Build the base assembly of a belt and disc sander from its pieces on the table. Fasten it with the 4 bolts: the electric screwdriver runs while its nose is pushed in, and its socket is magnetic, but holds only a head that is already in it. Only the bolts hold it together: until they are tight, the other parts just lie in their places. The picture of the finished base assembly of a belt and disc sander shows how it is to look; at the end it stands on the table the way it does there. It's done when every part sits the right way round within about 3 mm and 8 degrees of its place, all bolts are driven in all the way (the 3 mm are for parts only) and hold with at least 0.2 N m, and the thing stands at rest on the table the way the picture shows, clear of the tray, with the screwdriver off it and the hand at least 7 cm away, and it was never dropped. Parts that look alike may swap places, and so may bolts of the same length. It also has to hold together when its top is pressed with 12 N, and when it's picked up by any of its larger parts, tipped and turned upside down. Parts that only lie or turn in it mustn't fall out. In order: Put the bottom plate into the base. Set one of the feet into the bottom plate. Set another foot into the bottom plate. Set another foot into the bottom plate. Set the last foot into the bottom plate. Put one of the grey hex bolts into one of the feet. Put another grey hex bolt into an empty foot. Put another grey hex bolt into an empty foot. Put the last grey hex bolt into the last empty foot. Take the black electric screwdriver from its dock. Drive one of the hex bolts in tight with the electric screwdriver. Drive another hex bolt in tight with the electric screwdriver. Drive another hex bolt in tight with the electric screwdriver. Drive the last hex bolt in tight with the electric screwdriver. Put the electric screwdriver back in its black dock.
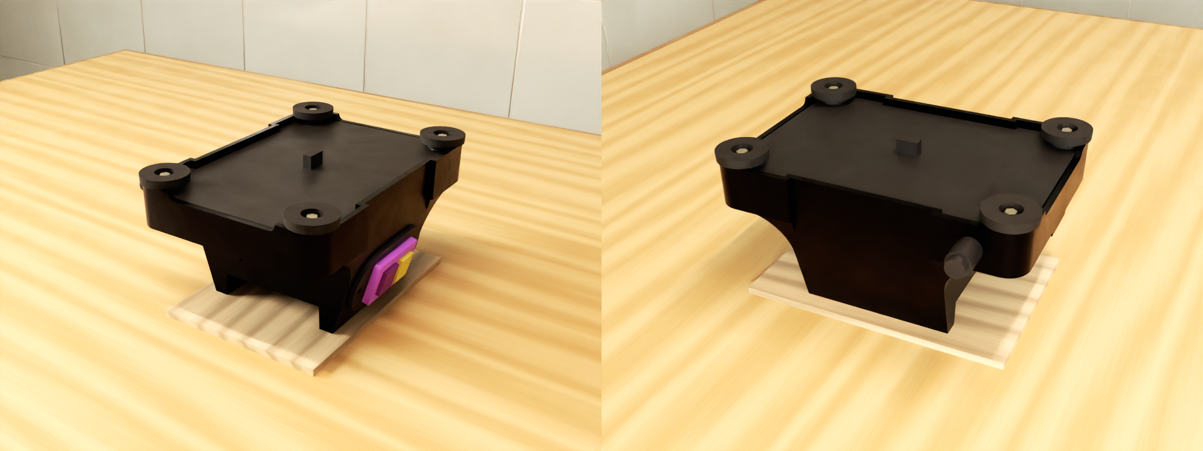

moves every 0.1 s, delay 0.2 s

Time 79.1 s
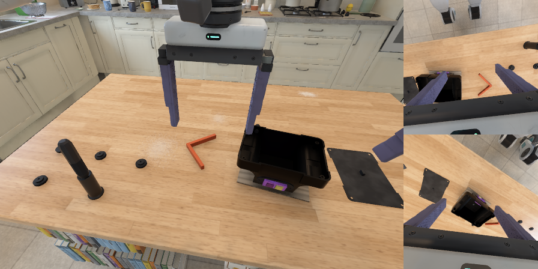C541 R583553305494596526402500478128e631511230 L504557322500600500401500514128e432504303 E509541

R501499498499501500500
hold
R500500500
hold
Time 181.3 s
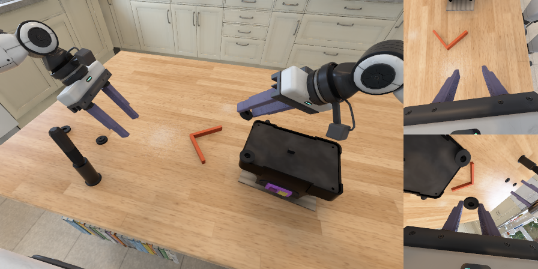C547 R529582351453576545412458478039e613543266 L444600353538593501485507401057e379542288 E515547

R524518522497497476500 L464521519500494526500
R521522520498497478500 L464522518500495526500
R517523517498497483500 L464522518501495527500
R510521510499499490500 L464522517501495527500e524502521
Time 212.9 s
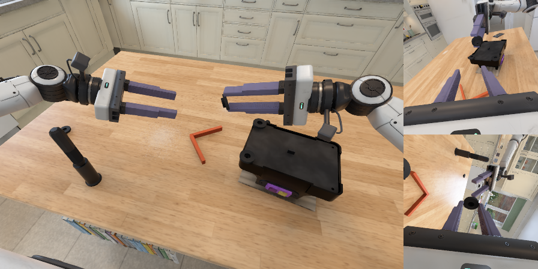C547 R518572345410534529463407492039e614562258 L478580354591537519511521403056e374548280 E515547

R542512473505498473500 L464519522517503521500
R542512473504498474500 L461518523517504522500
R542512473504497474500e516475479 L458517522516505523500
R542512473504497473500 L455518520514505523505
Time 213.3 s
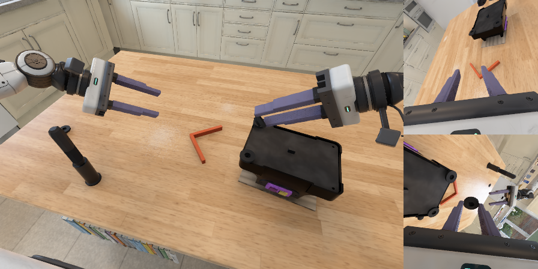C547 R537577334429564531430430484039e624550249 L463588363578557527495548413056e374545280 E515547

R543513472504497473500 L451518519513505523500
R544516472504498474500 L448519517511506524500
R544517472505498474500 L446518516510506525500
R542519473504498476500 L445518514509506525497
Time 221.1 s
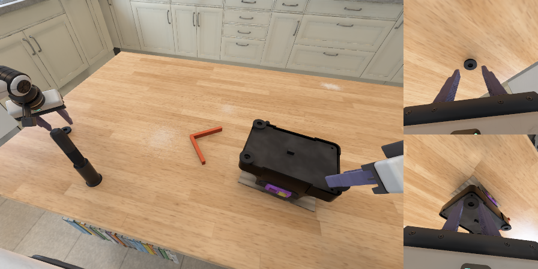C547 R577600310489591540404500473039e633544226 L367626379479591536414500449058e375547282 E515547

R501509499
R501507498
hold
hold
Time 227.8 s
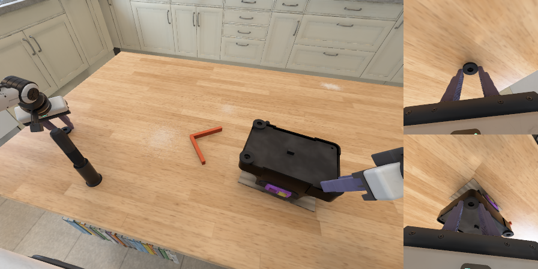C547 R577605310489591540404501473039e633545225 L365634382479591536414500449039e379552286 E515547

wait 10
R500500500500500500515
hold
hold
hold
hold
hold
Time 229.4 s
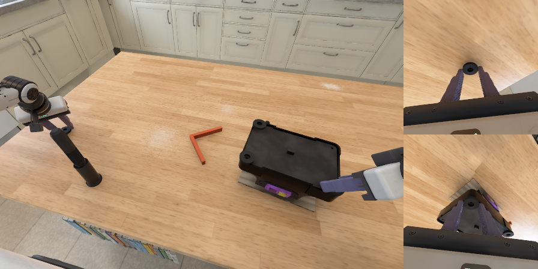C547 R577605310489591540404501473054e633545225 L365634382479591536414500449039e379552286 E515547

R500498499 L500497500
R500492498 L500489500
R502484496499501500500 L504480498
R504475493498502500500 L512471493500502500500
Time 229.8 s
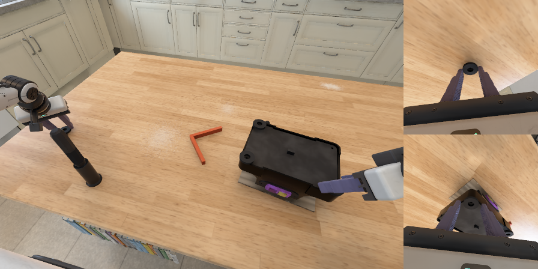C547 R577603309489591540404501473054e633545225 L365632382479591536414500449039e379551285 E515547

R507468490497503499500 L521465487499506500500
R512462487495505499500 L530464482498511500500
R515460485493507499500 L537467479497514500500
R517460483492507499500 L540470477496516500500
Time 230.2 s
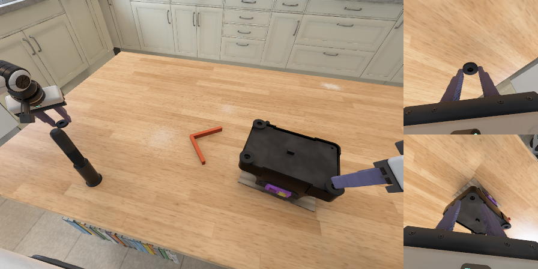C547 R580590305492593536403500477054e634540224 L373618377481591538410499457039e373545279 E515547

R517462484493507499500 L541470477496518499500
R516466486494506499500 L541471476496518499500
R513472488495504499500 L542472474497518500500
R509481492 L542473474497518500500
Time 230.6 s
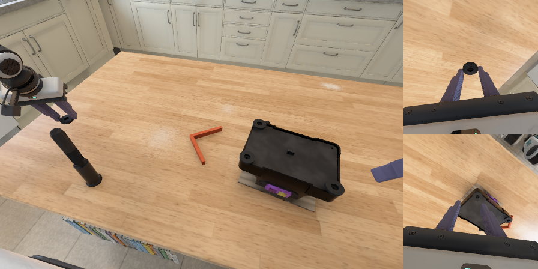C547 R588573299497596528401500487054e634535224 L390605367491592537402498481039e370540273 E515547

R506489495498501500500 L542473474496518499500
R503495497 L543474474495519499500
L543475474496519500500
L544475473496518500500
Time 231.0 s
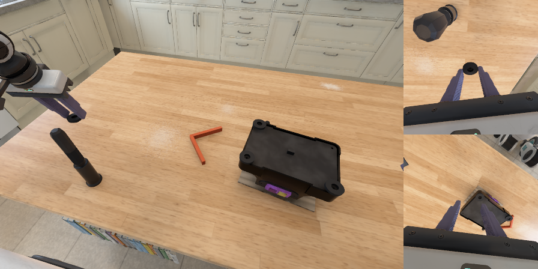C547 R590567296497597525401500489054e634534224 L408593356500594534400497508039e368538270 E515547

L543475473496518500500
L543475473496518499500e506498513
L543475473496517499500
L543474474497517500500
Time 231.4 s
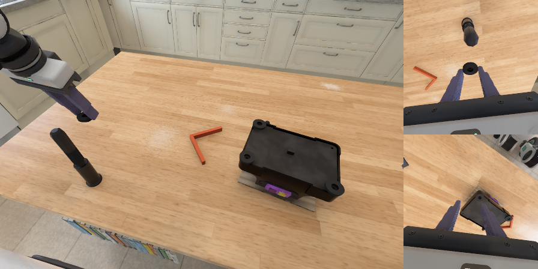C547 R590568296497597524401500489054e634534224 L427583345508596528406498534039e370538274 E515547

L542476475497515500500e514498525
L539477477498511500500
L532481481498507499500
L523487487499504499500
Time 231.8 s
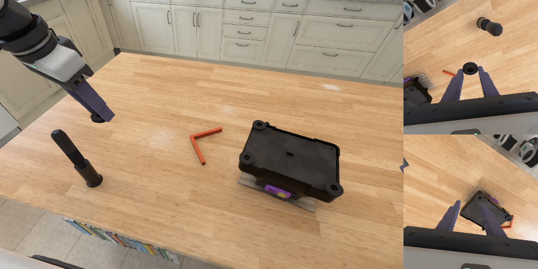C547 R590568296497597524401500489054e634534224 L445572334513596523415499553039e376538284 E515547

L514492492
L506496496
hold
hold
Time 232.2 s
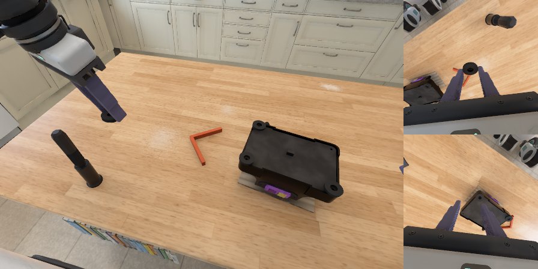C547 R590569296497597524401500489054e634534224 L451568330515596522417500556039e380537289 E515547

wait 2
B500500501
R499500502 L498500500 B500500505
R497500505500499500500 L495500498500499500500 B500500512
R493500507500498500500 L491500497500498500500 B500500520
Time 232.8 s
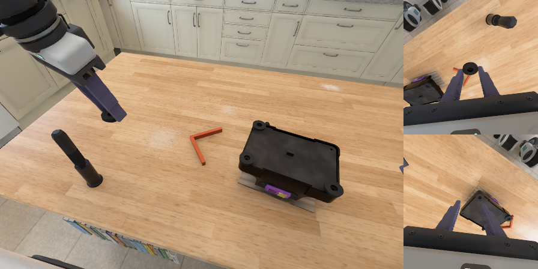C547 R590568296497597525401500489054e634534224 L451568330515596522417500556039e379537289 E515547

R491500509500497499500 L488500496500497500500 B500500527
R491500510500497499500 L488500495500497500500 B500500533
R492500510500497500500 L488500495500497500500 B500500539
R492500509500497500500 L489500495499497500500 B500500545
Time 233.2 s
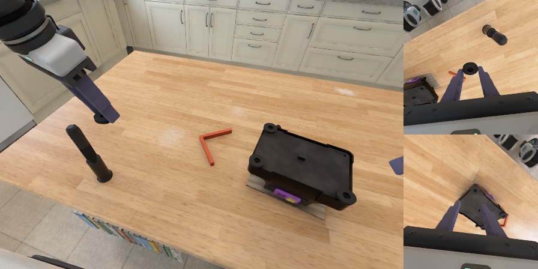C547 R587569300497597524401501485054e633534230 L447568328514596522415500553039e376537285 E515547

R491500508501497500500 L489500495499497500500 B500500550
R492499508501498500500 L489500495500497500500 B500500556
R492499508500498500500 L490500495500498500500 B500500561
R492500508500498500500 L490500496500498500500 B500500566
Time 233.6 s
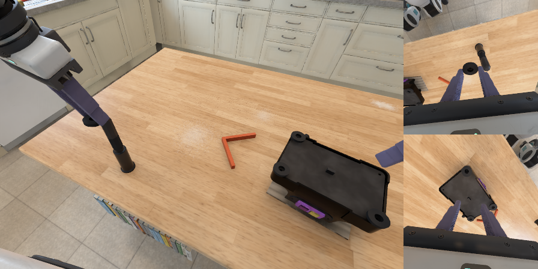C547 R583569303496597524402500481054e632534234 L442568326513597523413500549039e373536280 E515547

R493500507500498500500 L491500496500498501500 B500500569
R494500506500498500500 L492500496500498501500 B500500573
R494500505501498500500 L493500496500498500500 B500500576
R495500505501498500500 L493500496500498500500 B500500579
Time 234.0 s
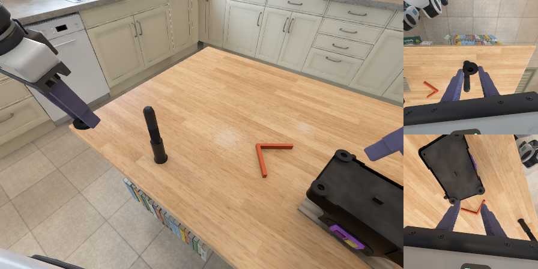C547 R580568306495597524402500478054e630534239 L438568324512597523411500546039e371535276 E515547

R495500504 L494500497 B500500581
R496500503500499500500 L496500498499499500500 B500500583
R497500502500499500500 L497500498499499500500 B500500584
R498500502500499500500 L497500498500499500500 B500500584
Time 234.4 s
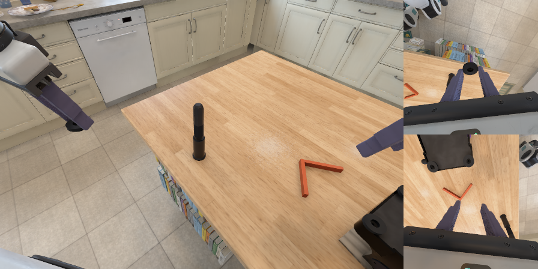C547 R578569308494597524403500476054e629534241 L436568323512597523410500544039e369535273 E515547

B500500584
B500500583
R501500499 L501500501 B500500582
L502500501 B500500580
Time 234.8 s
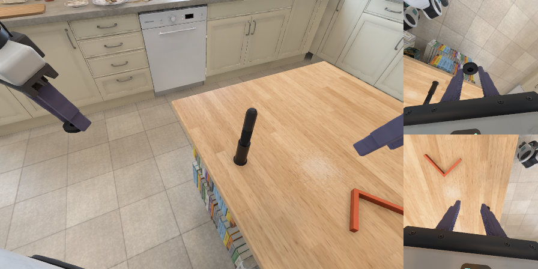C547 R578569309494597524403500475054e629534242 L435568322511597523410500544039e369535271 E515547

R502500498500501500500 L503500502 B500500577
R503500497 L504500502500501500500 B500500574
R504500496500501500500 L505500502500502500500 B500500571
R505500495501502500500 L505500502 B500500567
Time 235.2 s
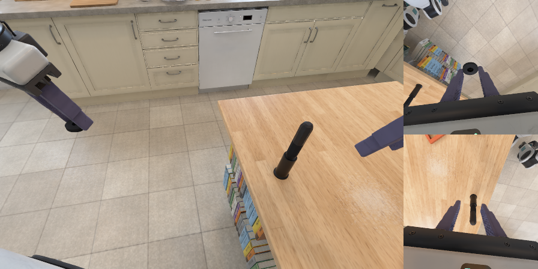C547 R578569308494597524403500476054e629534241 L436568323512597523410500544039e370535273 E515547

R506500495 L506500503500502500500 B500500562
R506500495500502500500 L507500504 B500500557
R506500494500502500500 L508500504500502500500 B500500552
R507499493500502500500 L509500504500502500500 B500500547
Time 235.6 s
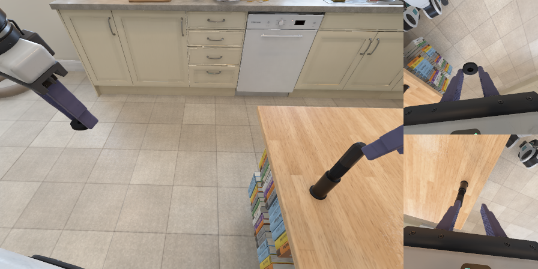C547 R581569306495597524402500479054e630534238 L439568325512597523412500547039e371536276 E515547

R508499492500502500500 L509499504500502500500 B500500541
R508500492500503500500 L510499505500503500500 B500500535
R508501492500503500500 L512500505500503500500 B500500528
R509500491500503500500 L512500505500503500500 B500500521
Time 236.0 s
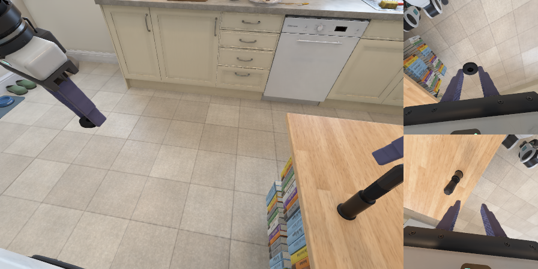C547 R584568303496597525402500482054e632534234 L443568326513597522413501550039e374536281 E515547

R510500490500503500500 L512500505500503500500 B500500514
R509500490500503500500 L512500505500503500500 B500500508
R508500490500503500500 L512500505501503500500
R507500492500503500500 L511500504
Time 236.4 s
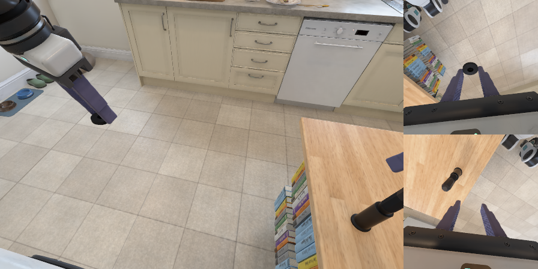C547 R588568299497597525401501487054e633534228 L448568329514597521416501554039e377537287 E515547

R506500494 L508500503500502500500
R503500496 L504500502
hold
R500500500
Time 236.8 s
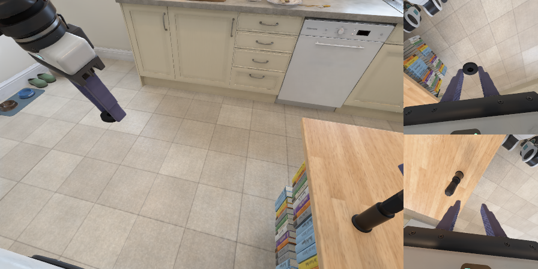C547 R590568296498597525401500489054e634534224 L451568330515597521417500556039e380538290 E515547

hold
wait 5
B498500500
B492500500
B482500501
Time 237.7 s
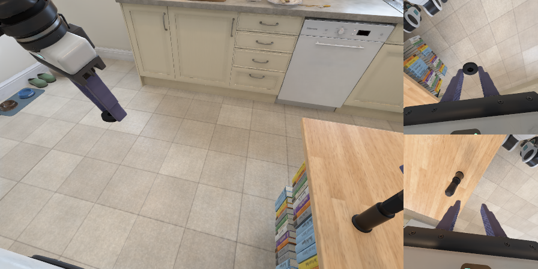C547 R590568296498597525401501489054e634534224 L451568330515597521417500556039e380538289 E515547

B471500501
R499499499 L499499498 B461500501
B453500502
L499499499 B447500502
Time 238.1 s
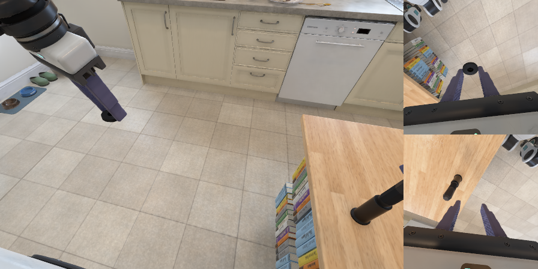C547 R590568296498597525401500489054e633534222 L451568330515597521417500556039e379538287 E515547

B441500502
B437500502
L499500499 B434500502
R499500500 B433500502
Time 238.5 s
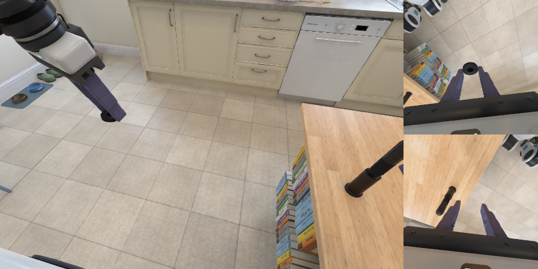C547 R590568296498597525401501489054e633534221 L451568330515597521417500556039e379538286 E515547

B433500503
B435499503
B438499502
R501500500 L501500500 B444500502
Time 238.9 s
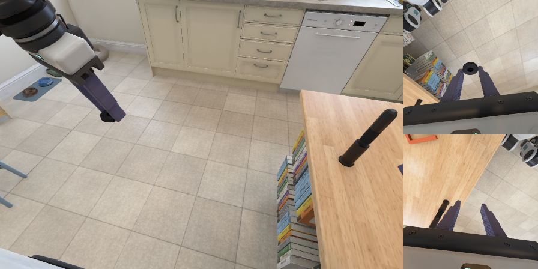C547 R590568296498597525401501489054e633534221 L451568330515596522417500556039e379538286 E515547

B450500502
B458500501
B466500501
L501500502 B476500501
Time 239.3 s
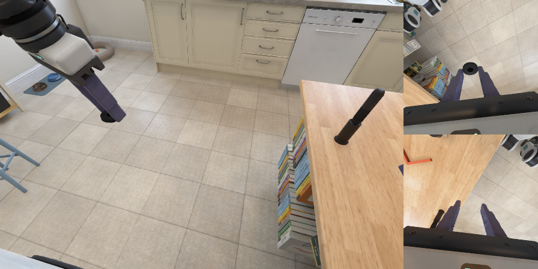C547 R590568296498597525401501489054e634534223 L451568330515596522417500556039e379538288 E515547

B486500501
R501501500 L502501502 B495500499
R502501499 B500500495
R504500497500501500500 L505500502500501500500 B501500489
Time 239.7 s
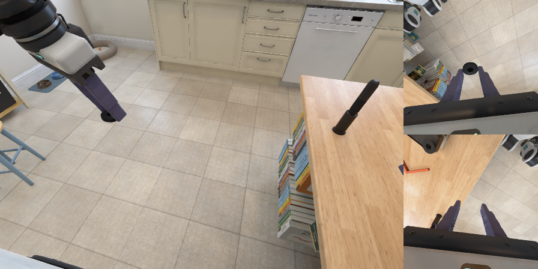C547 R590568296498597525401501489054e634534224 L451568330515596522417500556039e380538290 E515547

R505500494500502500500 L508500503500502500500 B500500483
R507500491500503500500 L511500503500503500500 B499500476
R508500490500503500500 L512500504500503500500 B499500469
R508500489500503500500 L513499504500503500500 B500500462
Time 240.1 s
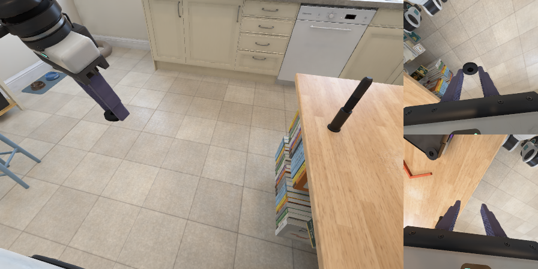C547 R592568294499597525400501491054e635534219 L454568331515597521418500558039e383538294 E515547

R508500489500503500500 L513499504501503500500 B500500456
R508500490500503500500 L512500504501503500500 B500500451
R507500491500502500500 L511500503 B500500446
R506500491500502500500 L511500503500502500500 B500500440
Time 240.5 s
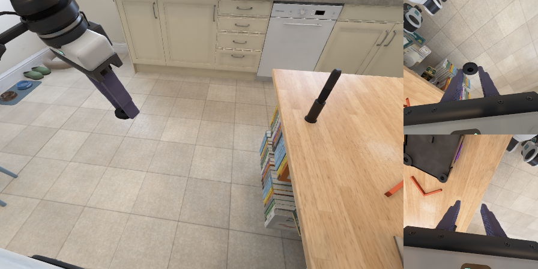C547 R595568289500597525400501496054e635534212 L459568333516597521421500562039e388539299 E515547

R506500491499503500500 L510500503500503500500 B500500435
R506500491 L510500502500503500500 B500500432
R505500493500502500500 L508500502 B500500428
R504500494500502500500 L508500501501502500500 B500500424
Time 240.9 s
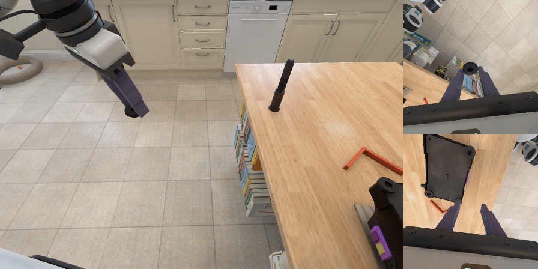C547 R598568286501597525400501500054e635534206 L464568334517597520424500565039e392539303 E515547

R504500493500502500500 L507499501 B500500422
R504500494 L506499501500501500500 B500500420
R503500496500501500500 L505500501500501499500 B500500418
R502500496 L504500501 B500500416
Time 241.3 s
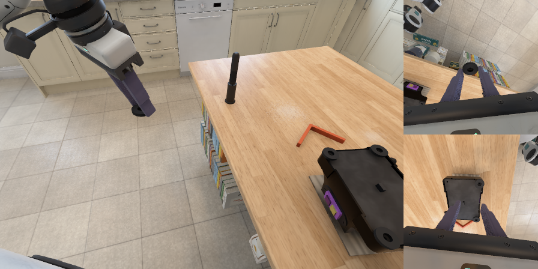C547 R600568283501597525400501502054e634534201 L467568335517597520425500566039e395539305 E515547

R502500497500501500500 L503500501500501500500 B500500416
R501500498 B500500416
L501500500 B500500417
R500500500 B500500418
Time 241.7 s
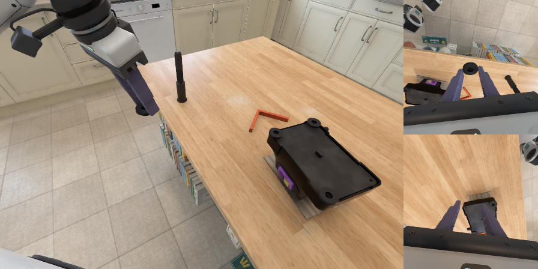C547 R601568281501597526400501504054e634534199 L469568335518597519426500568039e396539306 E515547

R500500501 L499500499 B500500419
R499500502 L497500499 B500500422
R498500503499499500500 L496500499500499500500 B500500425
R497500504 L495500499 B500500428
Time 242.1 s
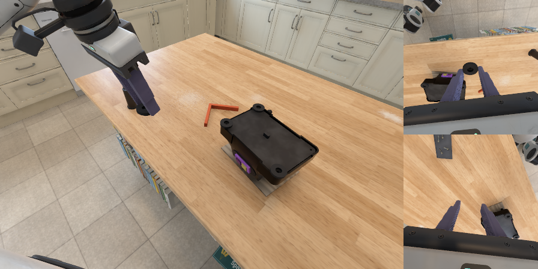C547 R601568282501597526400500504054e634534200 L468568335518597519426500568039e396539306 E515547

R497500505500499500500 L495500499500498500500 B500500431
R497500505500498500500 L494500499 B500500435
R496500506500498500500 L492500498500498500500 B500500440
R495500508500498500500 L491500498500498500500 B500500446
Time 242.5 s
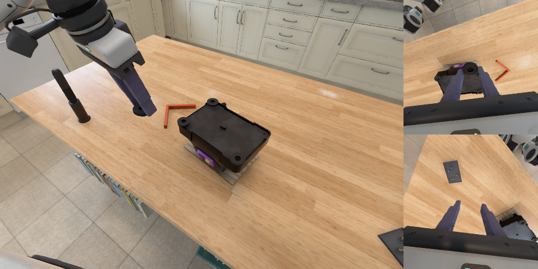C547 R600568283501597525400500502054e635534204 L466568335517597519425500566039e394539304 E515547

R494500509500498500500 L490500498500498500500 B500500451
R493500509500498500500 L490500497500498500500 B500500457
R494500508500497500500 L490500497500497500500 B500500463
R493500509500497500500 L489500497500497500500 B500500469
